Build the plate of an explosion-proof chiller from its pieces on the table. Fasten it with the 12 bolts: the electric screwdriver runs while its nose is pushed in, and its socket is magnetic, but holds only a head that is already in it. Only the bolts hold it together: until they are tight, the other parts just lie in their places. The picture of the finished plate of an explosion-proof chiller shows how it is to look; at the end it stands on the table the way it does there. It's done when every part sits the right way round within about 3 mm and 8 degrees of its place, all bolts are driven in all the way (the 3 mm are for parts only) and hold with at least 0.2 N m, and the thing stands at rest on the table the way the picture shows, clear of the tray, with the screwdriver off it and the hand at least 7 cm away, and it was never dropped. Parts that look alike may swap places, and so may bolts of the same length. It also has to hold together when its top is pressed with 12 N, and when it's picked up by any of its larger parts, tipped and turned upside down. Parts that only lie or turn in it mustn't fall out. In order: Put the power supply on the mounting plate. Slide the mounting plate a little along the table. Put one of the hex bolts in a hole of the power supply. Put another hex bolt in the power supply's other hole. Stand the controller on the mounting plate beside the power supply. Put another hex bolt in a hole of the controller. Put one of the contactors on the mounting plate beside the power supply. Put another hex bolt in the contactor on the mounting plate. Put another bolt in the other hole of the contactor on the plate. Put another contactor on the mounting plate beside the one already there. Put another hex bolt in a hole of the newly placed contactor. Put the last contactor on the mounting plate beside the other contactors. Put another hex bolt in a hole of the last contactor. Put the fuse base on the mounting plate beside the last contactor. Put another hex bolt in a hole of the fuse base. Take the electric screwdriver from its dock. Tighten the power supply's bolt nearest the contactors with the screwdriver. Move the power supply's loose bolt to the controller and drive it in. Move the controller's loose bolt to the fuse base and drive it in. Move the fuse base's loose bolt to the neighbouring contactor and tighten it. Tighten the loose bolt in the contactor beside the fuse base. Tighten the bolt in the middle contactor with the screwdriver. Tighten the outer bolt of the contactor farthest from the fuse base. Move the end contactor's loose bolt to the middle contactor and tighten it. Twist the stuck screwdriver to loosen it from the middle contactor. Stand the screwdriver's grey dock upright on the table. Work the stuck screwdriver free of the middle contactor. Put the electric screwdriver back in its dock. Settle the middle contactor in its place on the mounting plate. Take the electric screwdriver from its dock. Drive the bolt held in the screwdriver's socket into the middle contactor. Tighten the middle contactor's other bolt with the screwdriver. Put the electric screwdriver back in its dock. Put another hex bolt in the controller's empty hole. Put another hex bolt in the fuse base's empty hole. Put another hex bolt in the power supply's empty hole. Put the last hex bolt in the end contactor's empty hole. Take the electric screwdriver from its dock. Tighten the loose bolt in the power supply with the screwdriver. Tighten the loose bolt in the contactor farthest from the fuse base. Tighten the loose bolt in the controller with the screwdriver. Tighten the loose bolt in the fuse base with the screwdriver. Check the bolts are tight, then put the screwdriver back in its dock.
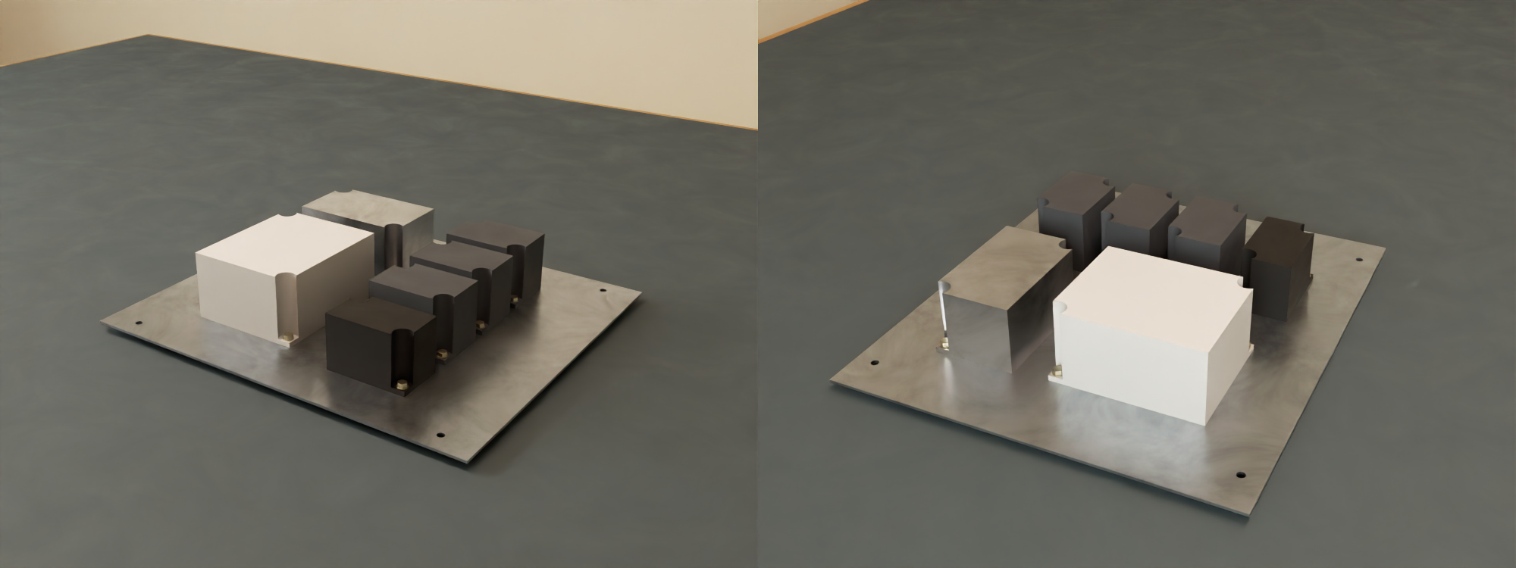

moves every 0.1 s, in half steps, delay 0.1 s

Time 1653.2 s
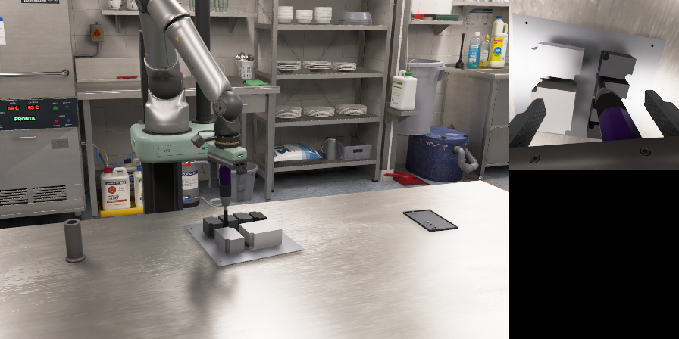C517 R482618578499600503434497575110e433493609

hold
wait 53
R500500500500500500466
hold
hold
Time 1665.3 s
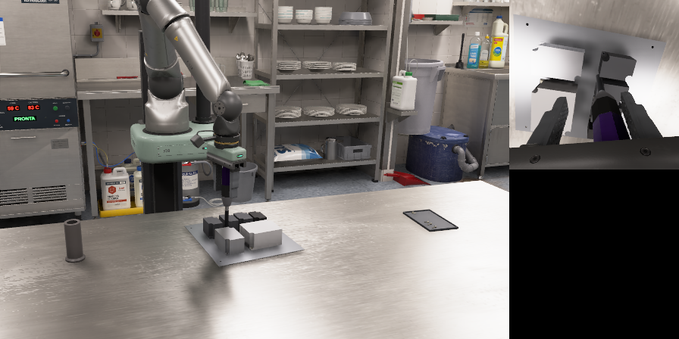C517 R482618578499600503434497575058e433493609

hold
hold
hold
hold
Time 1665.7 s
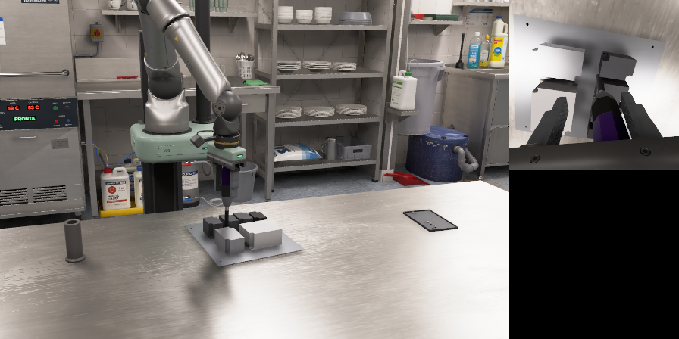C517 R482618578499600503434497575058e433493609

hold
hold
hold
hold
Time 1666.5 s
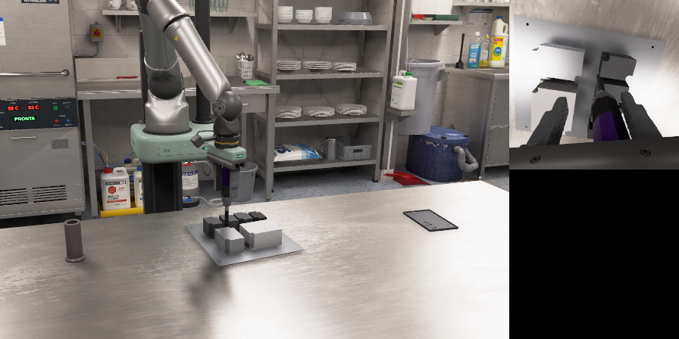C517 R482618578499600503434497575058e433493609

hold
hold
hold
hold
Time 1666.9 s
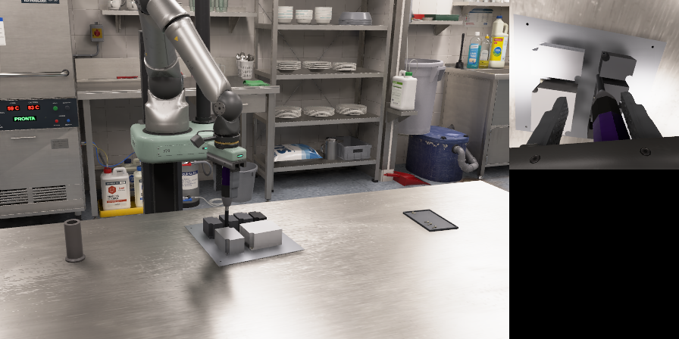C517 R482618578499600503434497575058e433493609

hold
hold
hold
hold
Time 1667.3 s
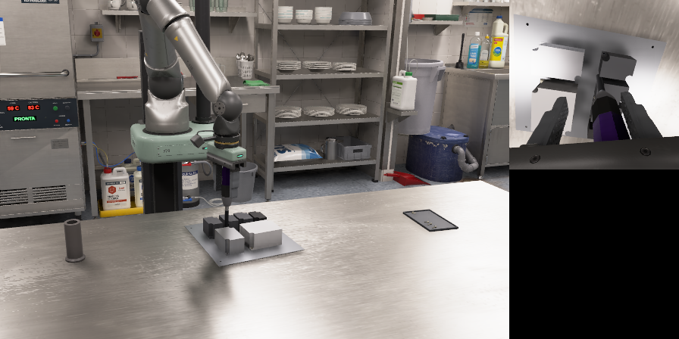C517 R482618578499600503434497575058e433493609

hold
hold
R502502499500500500484
hold
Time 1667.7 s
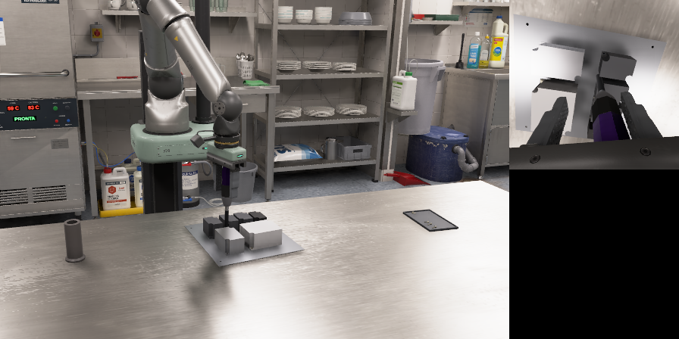C517 R482618578499600503434497575058e433493609

hold
hold
hold
hold
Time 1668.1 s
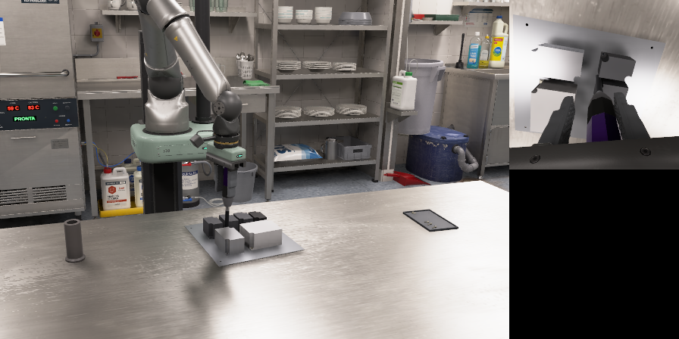C517 R481618578499600503434497575043e433493609

hold
hold
hold
hold
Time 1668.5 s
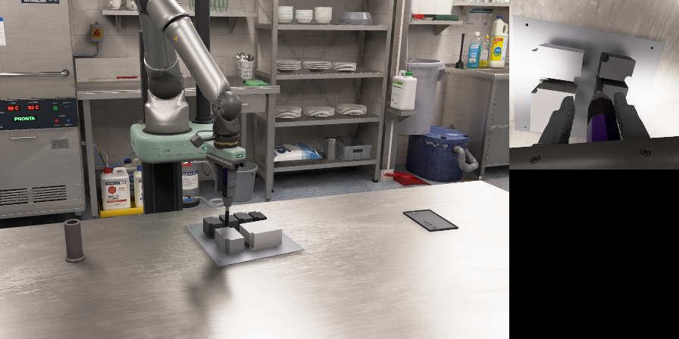C517 R481618578499600503434497575043e433493609

hold
hold
hold
hold
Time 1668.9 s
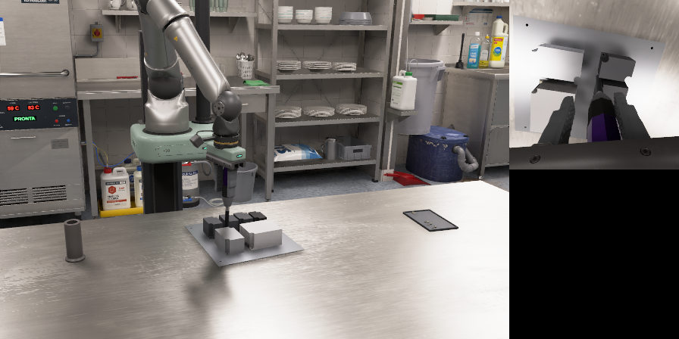C517 R481618578499600503434497575043e433493609

hold
hold
hold
hold
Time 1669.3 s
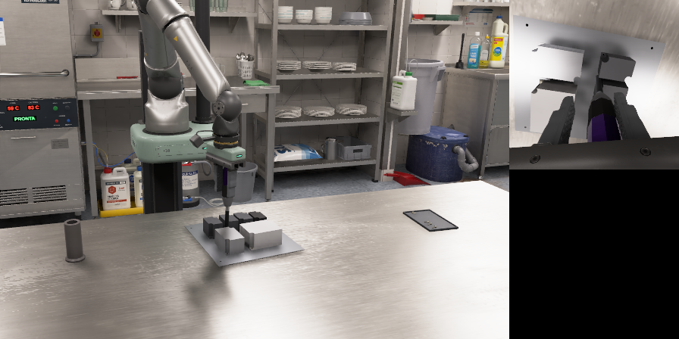C517 R481618578499600503434497575043e433493609

hold
hold
hold
hold
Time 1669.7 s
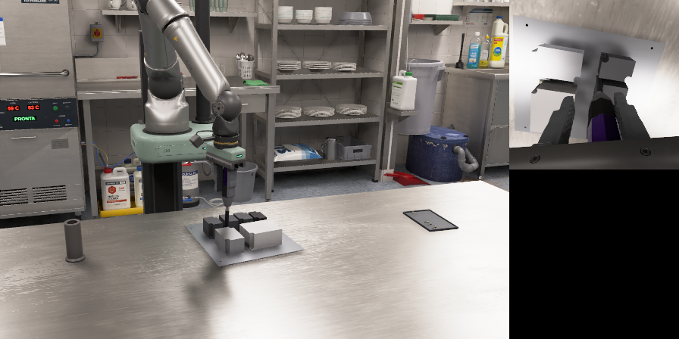C517 R481618578499600503434497575043e433493609

hold
hold
hold
hold
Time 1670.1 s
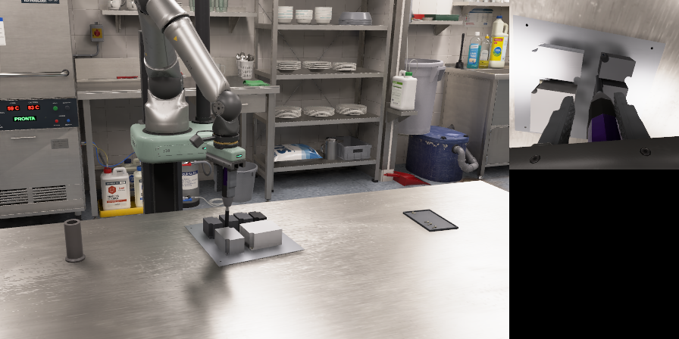C517 R481618578499600503434497575043e433493609

hold
hold
hold
hold
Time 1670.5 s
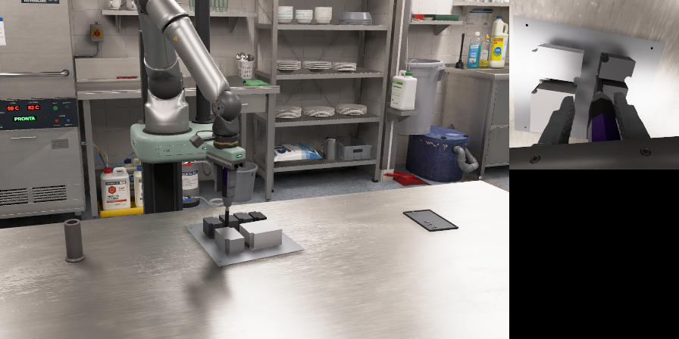C517 R481618578499600503434497575043e433493609

hold
hold
hold
hold
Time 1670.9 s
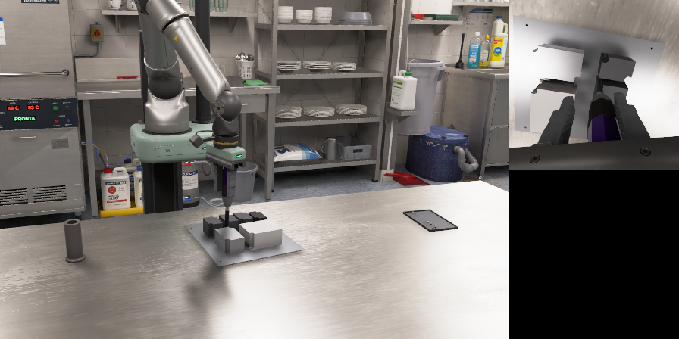C517 R481618578499600503434497575043e433493609

hold
hold
hold
hold
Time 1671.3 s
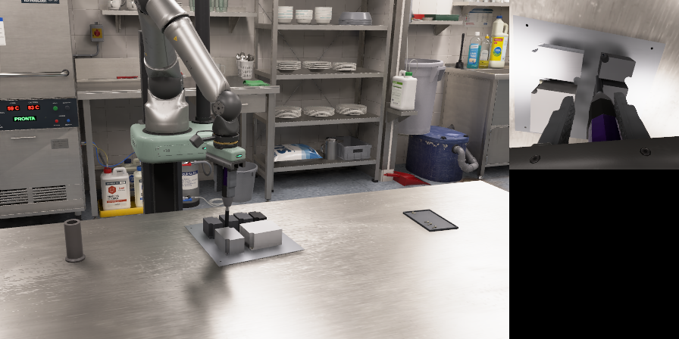C517 R481618578499600503434497575043e433493609

hold
hold
hold
hold
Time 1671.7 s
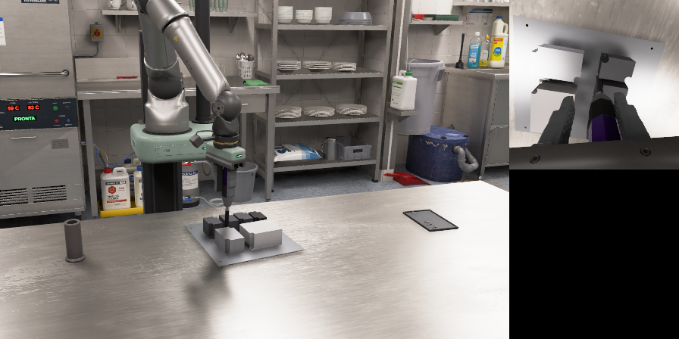C517 R481618578499600503434497575043e433493609

hold
hold
hold
R507500499500500500540
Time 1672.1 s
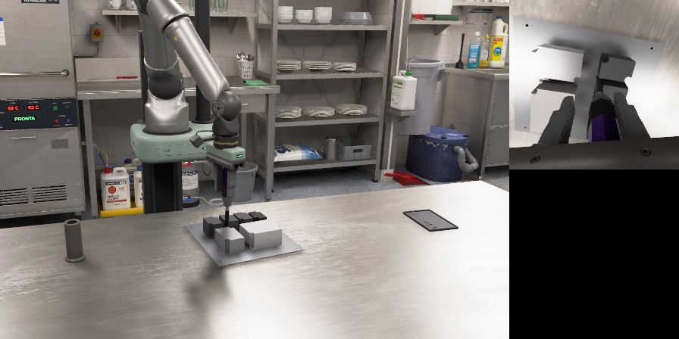C517 R481618578499600503434497575043e433493609

R507500499500500500540
R506500500500502500540
R500500500500502500531
hold
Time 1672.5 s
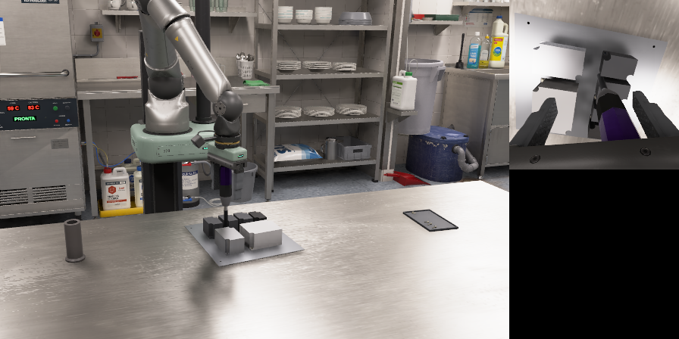C517 R482618578499600503434497575089e433493609

hold
hold
hold
hold
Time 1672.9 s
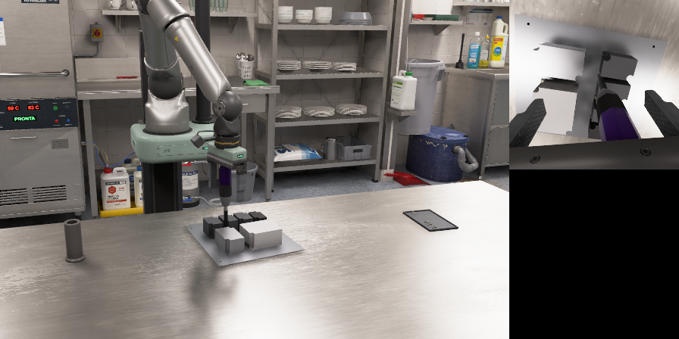C517 R482618577499600503434497575110e433493609

hold
hold
hold
hold
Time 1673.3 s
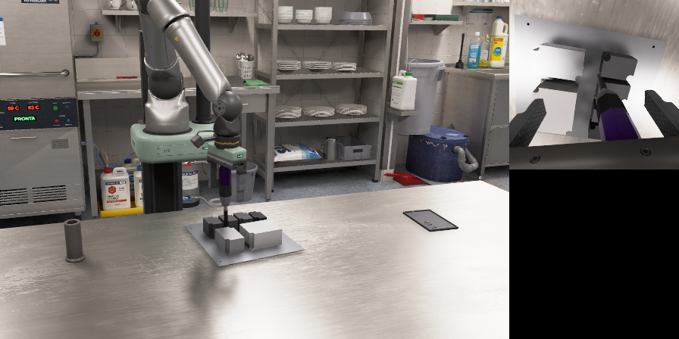C517 R482618577499600503434497575110e433493609

hold
hold
hold
hold
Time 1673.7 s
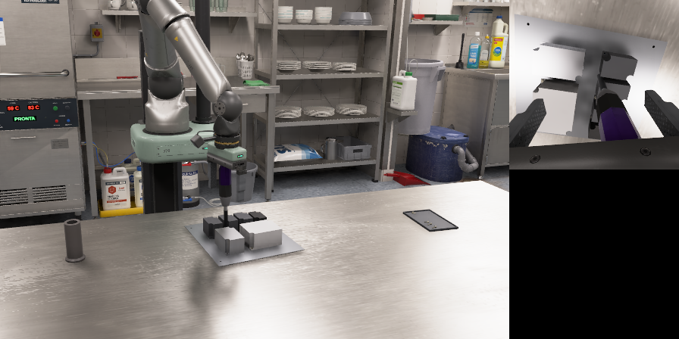C517 R482618577499600503434497575110e433493609

hold
hold
hold
hold
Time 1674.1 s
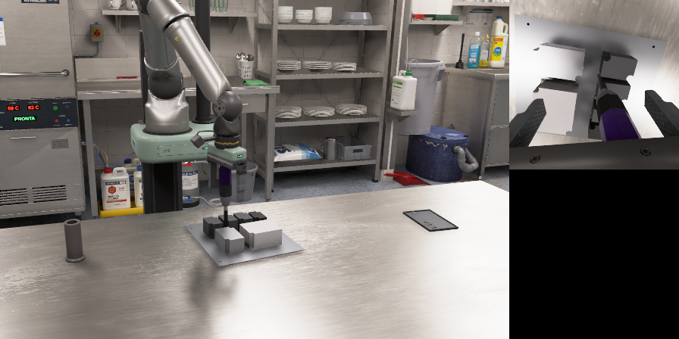C517 R482618577499600503434497575110e433493609

hold
hold
hold
hold
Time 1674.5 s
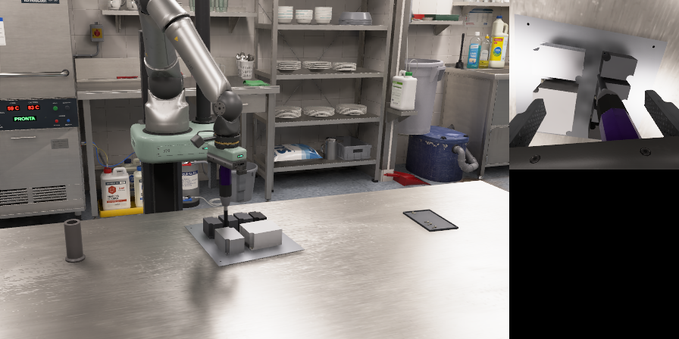C517 R482618577499600503434497575110e433493609

hold
hold
hold
hold
